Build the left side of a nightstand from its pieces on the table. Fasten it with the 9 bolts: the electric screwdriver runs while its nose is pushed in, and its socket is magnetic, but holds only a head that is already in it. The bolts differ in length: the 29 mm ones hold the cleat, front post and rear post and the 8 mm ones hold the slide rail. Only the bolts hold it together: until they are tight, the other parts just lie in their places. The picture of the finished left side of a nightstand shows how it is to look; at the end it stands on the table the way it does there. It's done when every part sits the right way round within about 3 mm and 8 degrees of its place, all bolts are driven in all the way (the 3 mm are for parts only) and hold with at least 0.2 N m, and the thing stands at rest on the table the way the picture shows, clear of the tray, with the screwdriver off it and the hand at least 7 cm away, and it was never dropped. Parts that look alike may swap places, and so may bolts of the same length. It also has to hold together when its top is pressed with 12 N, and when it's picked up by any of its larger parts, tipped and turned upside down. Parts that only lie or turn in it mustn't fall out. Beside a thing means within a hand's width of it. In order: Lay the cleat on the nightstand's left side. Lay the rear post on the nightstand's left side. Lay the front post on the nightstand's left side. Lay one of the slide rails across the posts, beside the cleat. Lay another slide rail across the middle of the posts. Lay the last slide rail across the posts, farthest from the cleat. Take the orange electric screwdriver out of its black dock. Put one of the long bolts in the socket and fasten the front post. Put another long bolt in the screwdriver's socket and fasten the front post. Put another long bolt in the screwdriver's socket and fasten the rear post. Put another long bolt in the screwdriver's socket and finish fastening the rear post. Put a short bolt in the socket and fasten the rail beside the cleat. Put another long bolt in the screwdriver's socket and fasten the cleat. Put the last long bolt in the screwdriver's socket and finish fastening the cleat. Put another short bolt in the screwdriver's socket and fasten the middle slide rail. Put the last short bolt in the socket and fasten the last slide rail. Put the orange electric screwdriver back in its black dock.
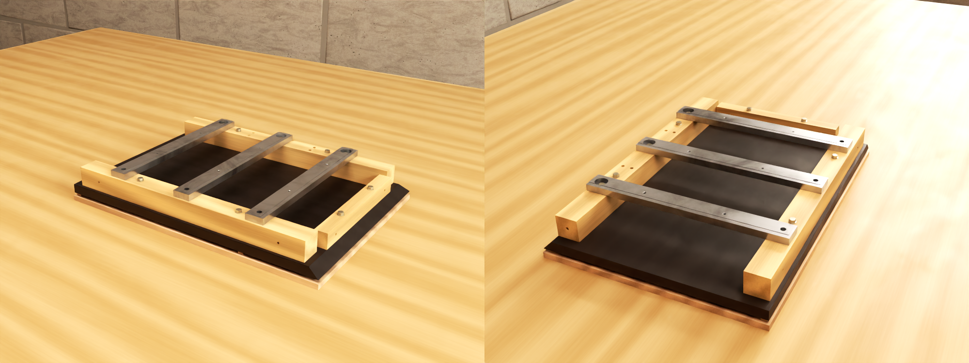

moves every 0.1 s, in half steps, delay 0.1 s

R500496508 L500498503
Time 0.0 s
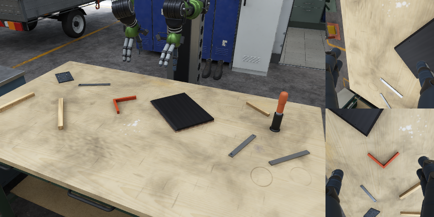C533 R463618559500600501460501409126t500425646i512574647m488574647e462534625 L505618520481588456536548580126t500575645i512426647m488426647e544569609

hold
hold
hold
hold
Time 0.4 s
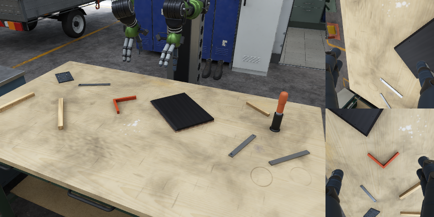C533 R463618559500600501459501409126t500425646i512574647m488574647e462533625 L505618520481588456535548580126t500575645i512426647m488426647e544569609

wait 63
R500498511e499508501
R500506511e499516501 L500508503
R500524511e499532501 L500526503e499522496
R500542508e499548501 L500546503e499542496
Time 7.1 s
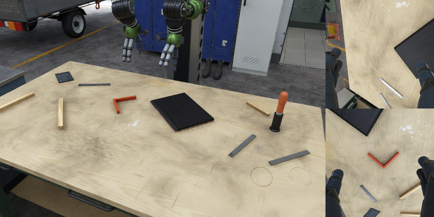C533 R463620559500600501460501409126t500425646i512574647m488574647e462536625 L505620520481588456535548580126t500575645i512426647m488426647e544570609

R500558508e499562499 L500560503e499558496
R500566506e499568499 L500568503e499568496
R500566506e499568499 L500566503e497568494
R501556507e499560496 L499558504e497562494
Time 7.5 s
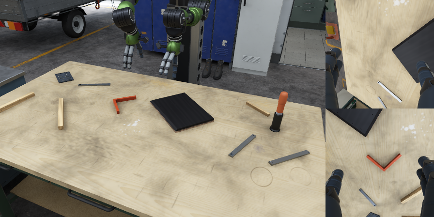C533 R463630559500600500459500409126t500425646i512574647m488574647e462546625 L505630520481588456535548580126t500575645i512426647m488426647e544580609

R500540508e499544496 L499540504e497548494
hold
hold
L500500503
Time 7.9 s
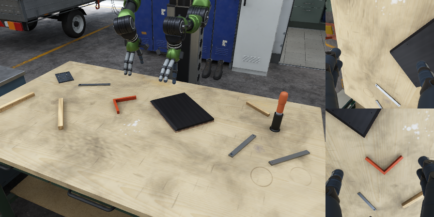C533 R463635559500600501460501409126t500425646i512574647m488574647e462552625 L505635520481588456535548580126t500575645i512426647m488426647e544587609

hold
hold
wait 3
L507502501
L517506500500502497500
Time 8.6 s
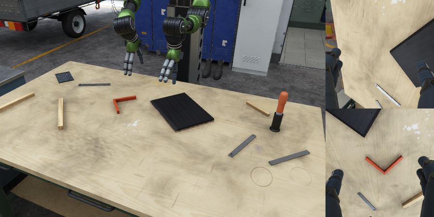C533 R463636559500600501460501409126t500425646i512574647m488574647e462552625 L505635520481588456535548580126t500575645i512426647m488426647e544587609

L540516497500506492500
L562526494501510487500
L586536493503514483500
L603542493504516482500
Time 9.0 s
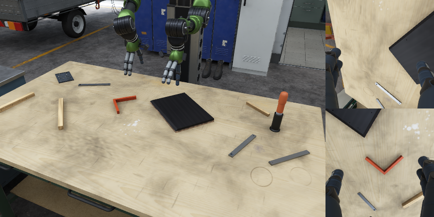C533 R463636559500600501460501409126t500425646i512574647m488574647e462552625 L511638519483589458540546579126t500575645i512426647m488426647e547587609

L612546498506518480500
L619548502507518479500
L619546508508518477500
L617546512511518477500
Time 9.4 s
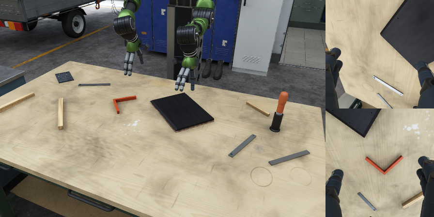C533 R463636559500600501460501409126t500425646i512574647m488574647e462552625 L529646518488592462552538576126t500575645i512426647m488426647e553589609

L617544518514518477500
L616542522517520477500
R500496508 L616542528518520479500
L616540531518520479500
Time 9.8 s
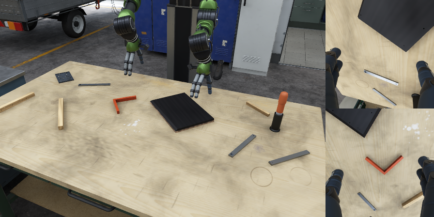C533 R463636559500600501460501409126t500425646i512574647m488574647e462551625 L548654521496595470564525572126t500575645i512426647m488426647e558590609

L616538536520518480500
L612536541523518480500
L611536548524518482500
L609534552527518482500
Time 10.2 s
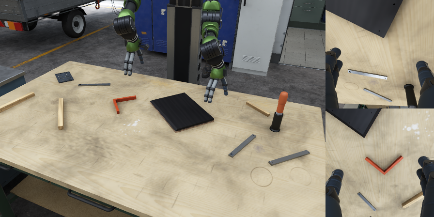C533 R463636559500600501460501409126t500425646i512574647m488574647e462551625 L567660526503598481574510567126t500575645i512426647m488426647e564592610

L608532559528518483500
L606528560530518484500
L602526562530518484500
L595522560530516487500
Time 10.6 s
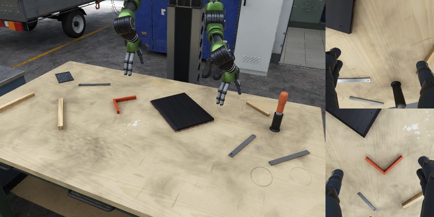C533 R463636559500600501460501409126t500425646i512574647m488574647e462551625 L585666535511599496580494559126t500575645i512426647m488426647e568593612

L579516553525514489500
L560510542520510491500
L537506528513506493500
hold
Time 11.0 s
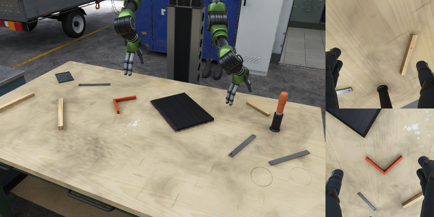C533 R463636559500600501460501409126t500425646i512574647m488574647e462551625 L597669543516598509584482551126t500575645i512426647m488426647e572594613

hold
hold
hold
hold
hold
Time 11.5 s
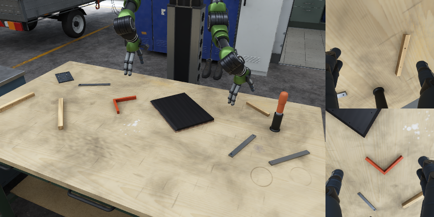C533 R463636559500600501460501409126t500425646i512574647m488574647e462551625 L599669544518598511584479550126t500575645i512426647m488426647e572594613

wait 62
L501498504t500498501i500502501m500502501
L506500506500500503500t500491503i500507502m500507502
L514504511499500504500t500484505i500512504m500512504
L524508515496500507500t500477506i500518505m500518505
L534514522494500509500t500483503i500513503m500513503
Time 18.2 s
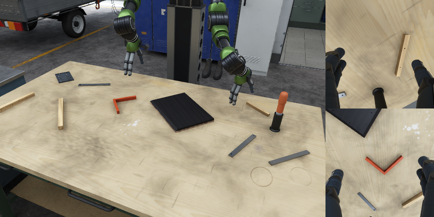C533 R463636559500600501460501409126t500425646i512574647m488574647e462551625 L601670545516598510584481551107t500561650i512436650m488436650e573595614

L541518527494500509500t500484502i500513502m500513502
L545520528493498510500t500495500i500504500m500504500
L547522530493498510500t500492499i500507500m500507500
L547522530492498511500t500499498i500501499m500501499
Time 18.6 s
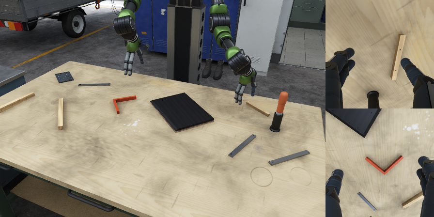C533 R463636559500600501460501409126t500425646i512574647m488574647e462551625 L607673549511599507585487552082t500547652i512448652m488448652e576598619

L547522530492498511500t500494498i500505499m500505499
L548522531493500510500t500499498i500502498m500502498
L547524530493500510500t500493497i500507498m500507498
L544526527493500510500t500496498i500505498m500505498
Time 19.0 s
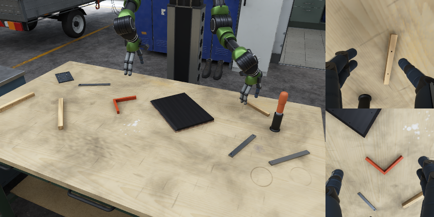C533 R463636559500600501460501409126t500425646i512574647m488574647e462551625 L615678553504600503585495552072t500542649i512453650m488453650e580600624

L537528522494498509500t500489496i500511497m500511497
L528530517t500485495i500516496m500516496
L516536513499500504500t500477492i500523494m500523494
L507538507499500501500t500477493i500523495m500523495
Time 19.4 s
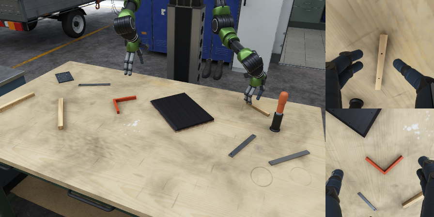C533 R463636559500600501460501409126t500425646i512574647m488574647e462551625 L620683556500600501585500553038t500526643i512470646m488470646e582601625

L501538504t500481494i500519496m500519496
L499532504t500489497i500513498m500513498
L500524503t500515506i500491504m500491504
L500514503
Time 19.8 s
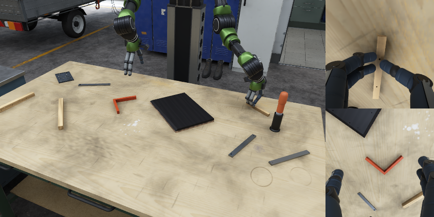C533 R463636559500600501460501409126t500425646i512574647m488574647e462551625 L620689556500600500585500553006t500510639i512486643m488486643e583600623

L499508504t500519507i500487504m500487504
Lt500508502
Li500498500m500498500
hold
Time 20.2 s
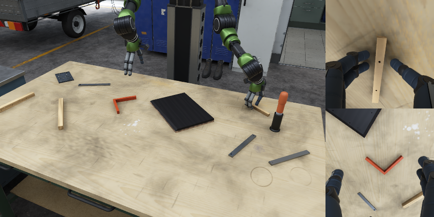C533 R463636559500600501460501409126t500425646i512574647m488574647e462551625 L620690556500600500585500553037t500528646i512474647m488474647e583599623

hold
Lt500499500
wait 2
Lt500495500i500505500m500505500
Lt500495500
Lt500495500i500505500m500505500
Lt500495500i500505500m500505500
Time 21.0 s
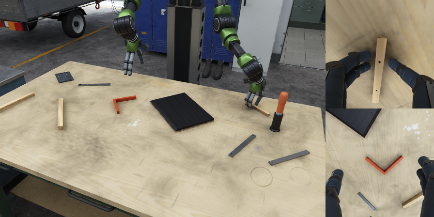C533 R463636559500600501460501409126t500425646i512574647m488574647e462551625 L620690556500600500585500553027t500523646i512478647m488478647e583599623

Lt500495500i500505500m500505500
Lt500495500i500505500m500505500
Lt500495500i500505500m500505500
Lt500495500i500505500m500505500
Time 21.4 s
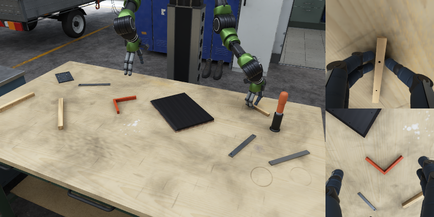C533 R463636559500600501460501409126t500425646i512574647m488574647e462551625 L620690556500600500585500553016t500517646i512484647m488484647e583599623

Lt500495500i500505500m500505500
Lt500495500i500505500m500505500
Lt500498499i500502499m500502499
Lt500494497i500505498m500505498
Lt500490495i500508496m500508496
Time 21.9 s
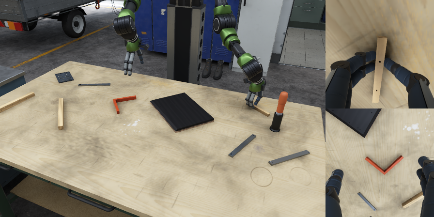C533 R463636559500600501460501409126t500425646i512574647m488574647e462551625 L620690556500600500585500553011t500514646i512486647m488486647e583599623

Lt500489495
Li500509497m500509497
hold
hold
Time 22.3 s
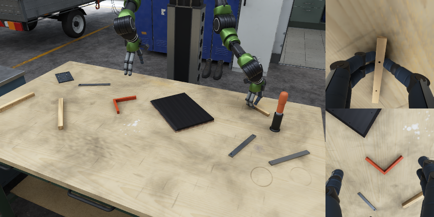C533 R463636559500600501460501409126t500425646i512574647m488574647e462551625 L620690556500600500585500553009t500513645i512487647m488486647e583599623

hold
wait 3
L500496503
L500490503
L500482503
